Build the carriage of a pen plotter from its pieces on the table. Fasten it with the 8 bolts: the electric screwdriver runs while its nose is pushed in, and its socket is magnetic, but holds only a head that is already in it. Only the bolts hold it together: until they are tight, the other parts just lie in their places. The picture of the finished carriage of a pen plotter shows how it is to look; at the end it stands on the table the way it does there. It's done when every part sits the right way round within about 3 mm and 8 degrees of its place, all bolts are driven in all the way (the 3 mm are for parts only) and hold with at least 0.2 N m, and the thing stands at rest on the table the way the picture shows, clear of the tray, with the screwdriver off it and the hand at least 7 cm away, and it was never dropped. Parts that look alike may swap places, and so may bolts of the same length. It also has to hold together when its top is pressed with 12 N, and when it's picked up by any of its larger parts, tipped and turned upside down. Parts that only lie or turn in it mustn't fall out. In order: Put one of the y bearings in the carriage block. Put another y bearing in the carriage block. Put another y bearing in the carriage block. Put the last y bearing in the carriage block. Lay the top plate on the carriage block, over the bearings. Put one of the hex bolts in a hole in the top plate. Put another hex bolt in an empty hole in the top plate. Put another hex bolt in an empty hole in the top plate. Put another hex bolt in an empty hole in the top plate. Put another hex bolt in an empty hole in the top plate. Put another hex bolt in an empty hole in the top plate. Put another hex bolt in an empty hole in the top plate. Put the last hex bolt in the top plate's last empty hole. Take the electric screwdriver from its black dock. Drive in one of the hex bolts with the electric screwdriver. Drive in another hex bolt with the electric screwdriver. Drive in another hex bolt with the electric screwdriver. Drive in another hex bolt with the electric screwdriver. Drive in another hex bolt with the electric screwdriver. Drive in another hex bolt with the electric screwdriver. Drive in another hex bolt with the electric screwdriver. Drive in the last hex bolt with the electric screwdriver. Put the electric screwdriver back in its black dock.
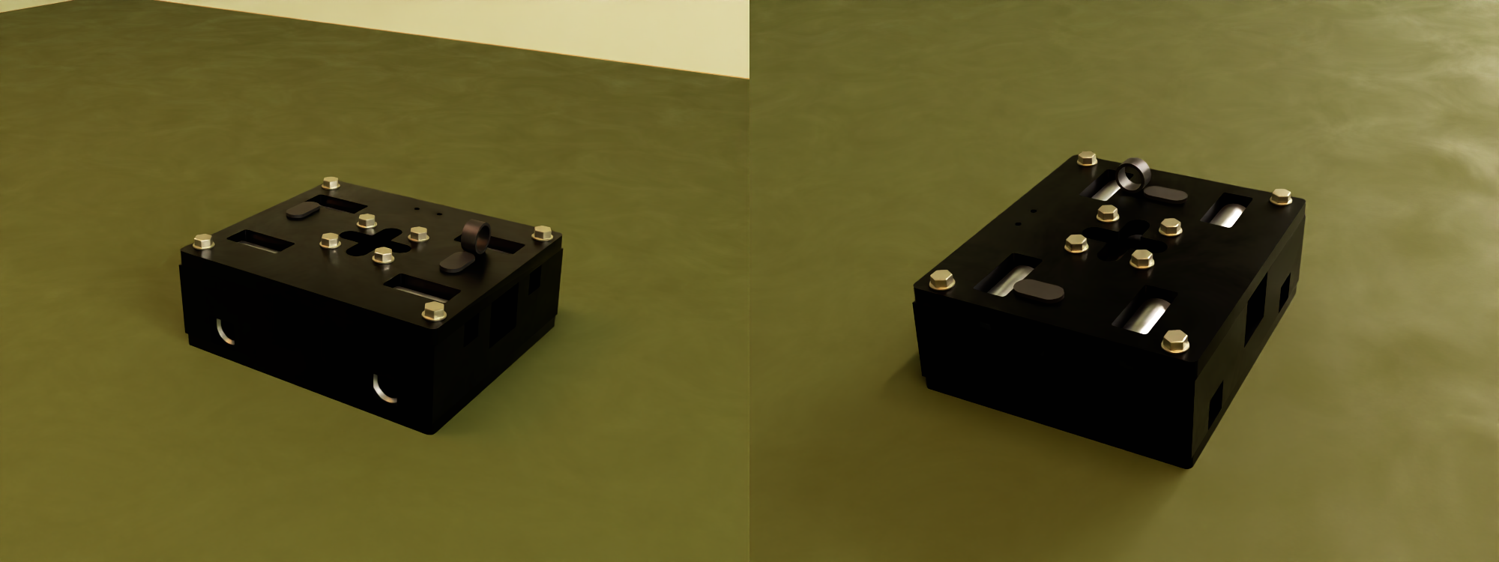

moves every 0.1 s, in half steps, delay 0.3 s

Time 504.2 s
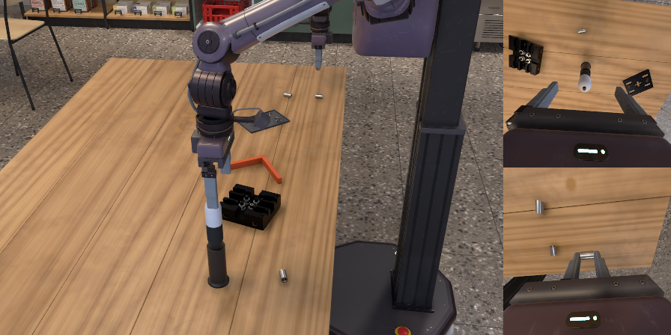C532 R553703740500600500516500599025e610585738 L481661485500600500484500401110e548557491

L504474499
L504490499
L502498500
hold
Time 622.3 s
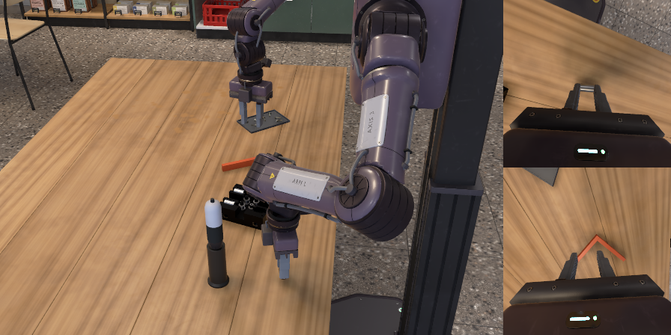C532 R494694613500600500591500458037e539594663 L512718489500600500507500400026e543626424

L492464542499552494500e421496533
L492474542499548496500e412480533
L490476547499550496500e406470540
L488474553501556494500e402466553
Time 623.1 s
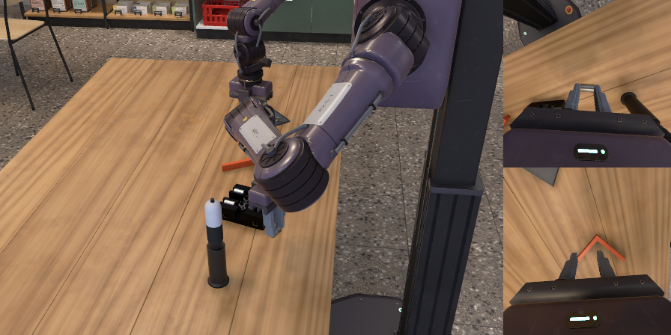C532 R494694613500600500591500458037e539594663 L508703507506600498436502424026e514621436

L487494563505566493500e438456581
L485500562504566491500e446450583
L485506560506564491500e455448586
L486512557507564493500e466458582
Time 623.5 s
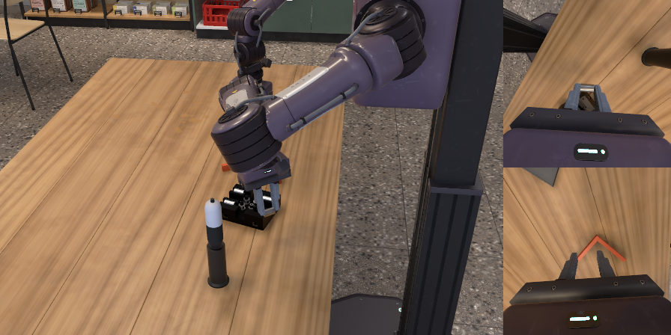C532 R494694613500600500591500458037e539594663 L505700521510599496407508464026e497614452

L489520549507562493500
L491526538507556493500
L496528523507542495500
L498520511506526497500
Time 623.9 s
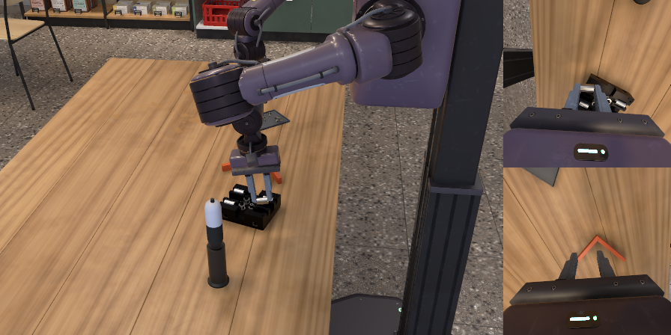C532 R494694614500600500591500458037e539594663 L501703534514599493402514514026e487603471

L500512502502514500500
L502504500
L502500500500500500500
hold
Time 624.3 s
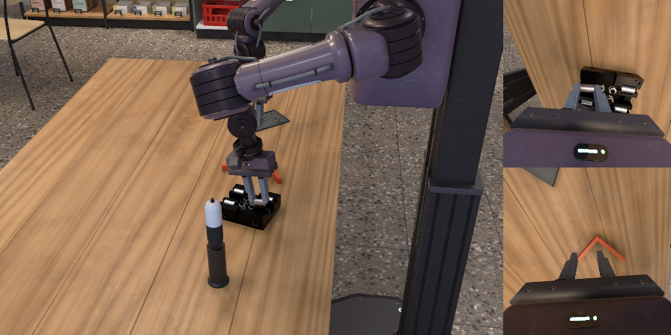C532 R494694614500600500591500458037e539593663 L500708539516599493410517541026e486605479

hold
hold
hold
hold
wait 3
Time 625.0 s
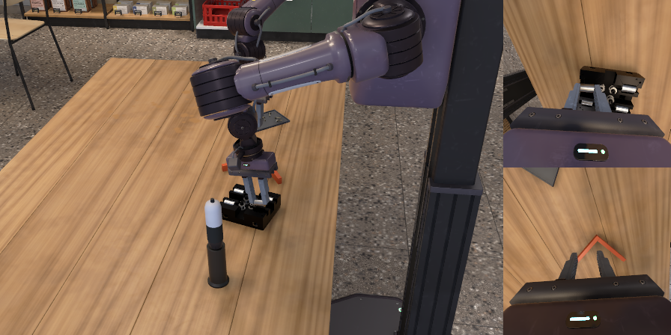C532 R494694614500600500591500458037e539593663 L500708539516599493411517542026e486605480

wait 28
L501502496
L501506494
L501510494
L501510496
L502510498
L502510500
L500506500
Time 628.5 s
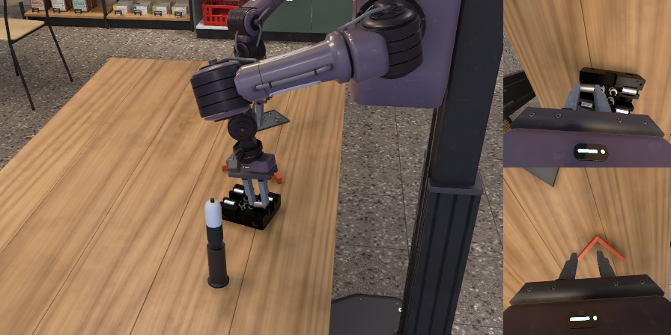C532 R494694614500600500591500458037e539593663 L500710539516599493411517542026e486606479

L496500501
L496498501
L496498501
L498500500503500504500
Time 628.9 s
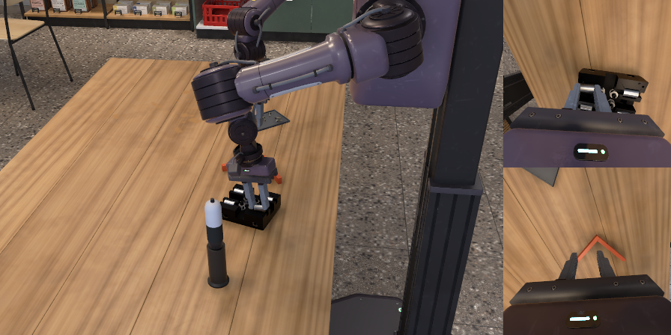C532 R494694614500600500591500458037e539593663 L500712539516599493411517542026e486607480

L496500501503500508500
L496500501506500511500
L496500501507500515500e498492488
L496502501507500517500
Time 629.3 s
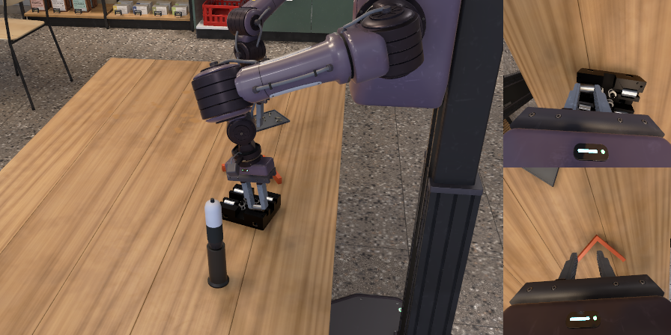C532 R494694613500600500591500458037e539593663 L499712539515599493411517542026e486607480

L498502500507500515500
L498502498506498511500
L500504498505498507500
L502504498503500506500
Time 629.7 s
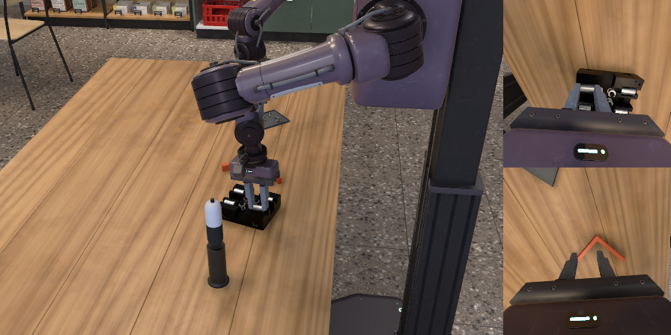C532 R494694613500600500591500458037e539594663 L499712539506600497410507543026e486606478

L502504500
L502504500
L500504500
hold
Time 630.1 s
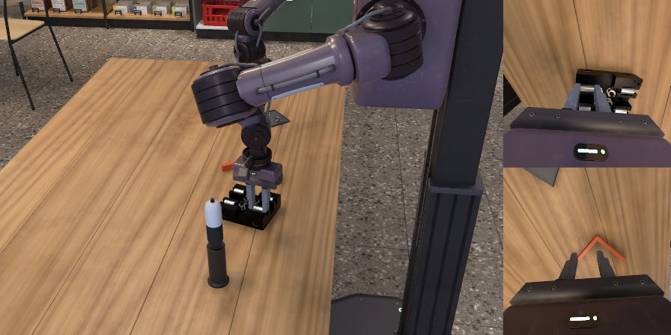C532 R494694613500600500591500458037e539594663 L499713539500600500410500543026e486607476

L500502500
hold
hold
hold
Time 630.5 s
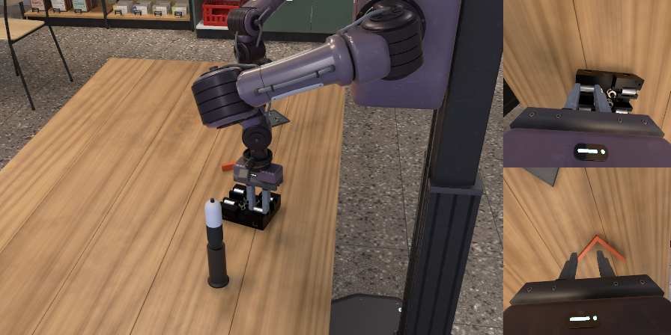C532 R494694613500600500591500458037e539594663 L499714539500600500410500543026e487607476

hold
hold
hold
hold
hold
L500502498500500500515
L500502498500500500507
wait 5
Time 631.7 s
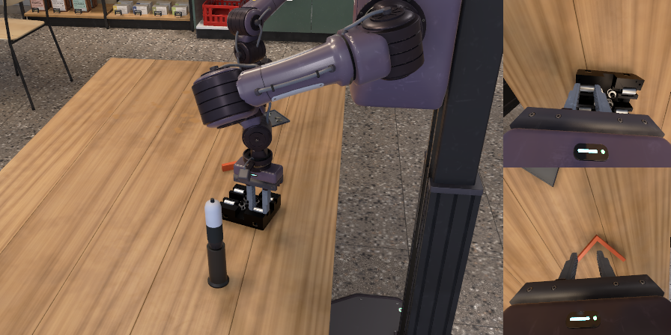C532 R494694613500600500591500458037e539594663 L500714539500600500410500543033e487607476

hold
hold
hold
hold
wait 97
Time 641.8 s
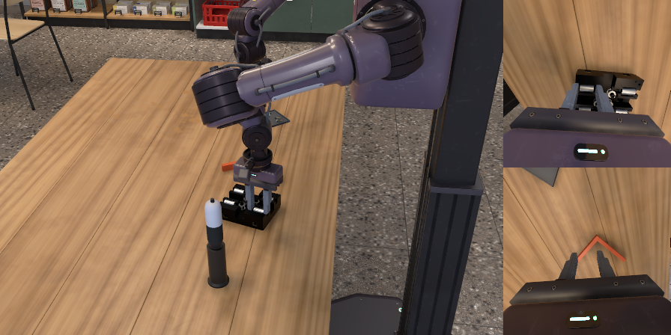C532 R494694613500600500591500458037e539594663 L499714539500600500410500543032e487607476

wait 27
L502502498500500500505
L502498498
L502492500500500500503
L500478498502496500500
L495462497502488498500
L483454495501478494500
L470454491500466490500
L455458488501456486500
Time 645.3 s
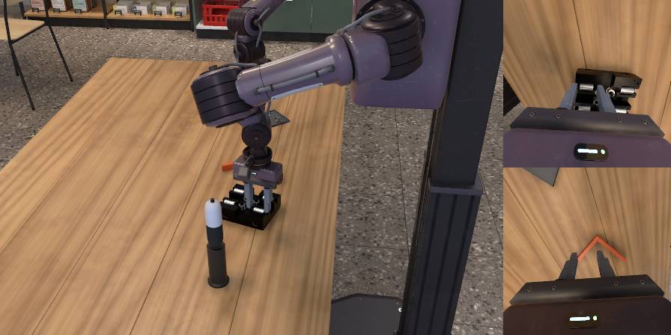C532 R494694614500600500591500458037e539594663 L499712539500600500409500542035e486606475

L445464488501452482500e502482477
L438470483498452480500
L435472480498452480503
L436478473496454478500e498484498
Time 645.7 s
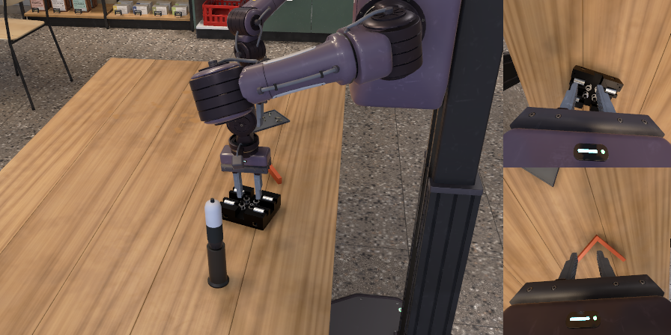C532 R494694614500600500591500458037e539594663 L492702538507600502402507518035e487602469

L435482467494454479500e494476509
Re495496497 L438482461492454481500
L441484454490454481496
L445490447489456484500e493480520
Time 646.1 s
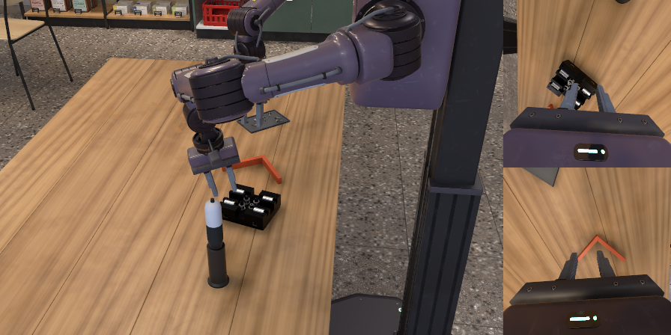C532 R494694613500600500591500458037e540594663 L478697534522597505404522482035e487599467

L450494440487456486492e493480520
L451490434486456488500
L460494426484458491496e498490509
Re498504498 L469500420485460495500
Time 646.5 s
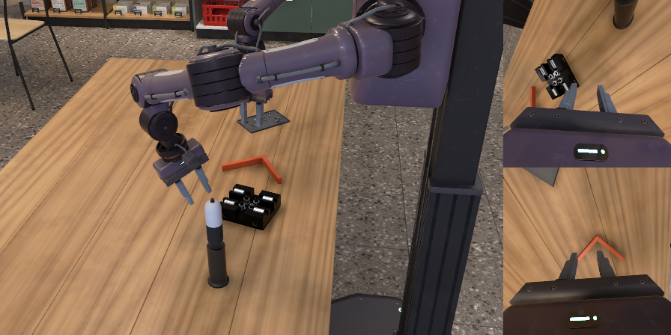C532 R494694613500600500591500458037e539594663 L464694524534594508421533448038e486594469

L472496418485460497500
L482500412483462497500
L487504411484464499500
L489502410484466503500
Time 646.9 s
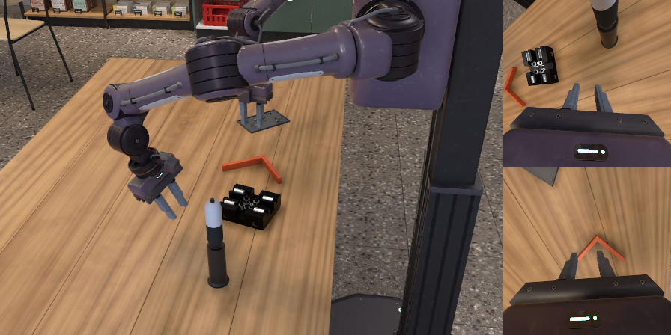C532 R494694614500600500591500458037e540594663 L454693508537592510445531422029e486591468

L493508410487468505503
L501510408487468506500
L507508407487468506500
L509508409487470508494
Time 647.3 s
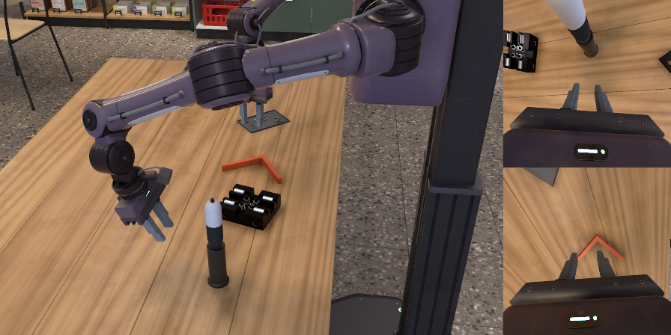C532 R494694613500600500591500458037e539593663 L450693489535593509470520407029e488591461

L512512410488472510500
L512514410488472510500
L509516409490472510504
L511514408490472512500
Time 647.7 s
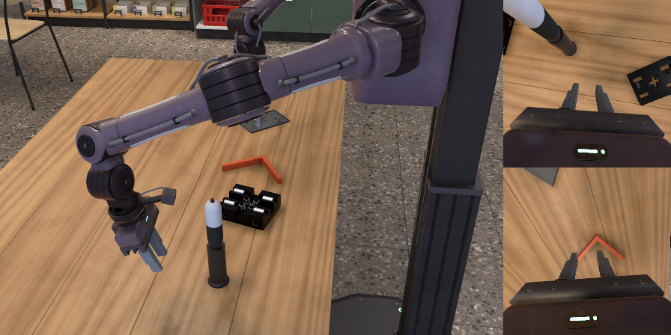C532 R494694613500600500591500458037e540593663 L450695468528596508492510401032e494592448

L513510408490472514500
L516510410492474514500e539496458
Re496502499 L518514409492474514500
L517518416494476513500
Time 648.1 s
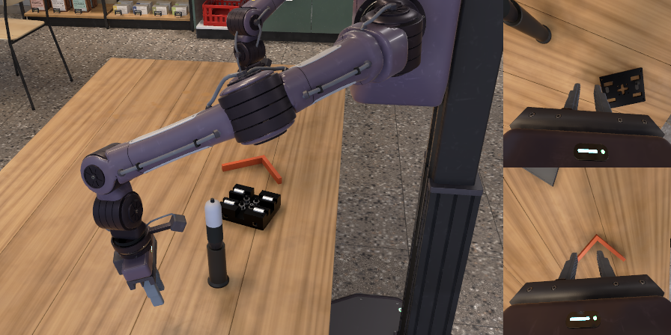C532 R494694613500600500591500458037e539593663 L452699448519598505514502401026e503593436

L516522422494478513500
L516528432494484511500
L512528445496490511500
L509524462498494509500
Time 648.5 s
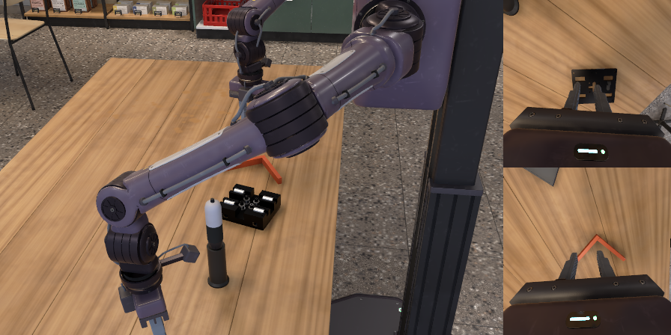C532 R494693613500600500591500458037e539593663 L455703428508600502533500406026e513592427

L508516478
L504508491
hold
hold
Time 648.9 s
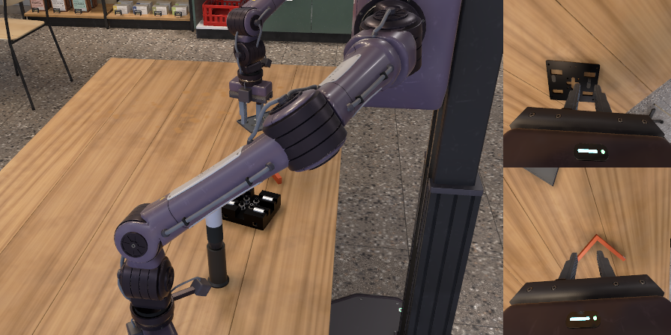C532 R494693613500600500591500458037e539594663 L457709415501600500542500409026e518595424

hold
hold
hold
hold
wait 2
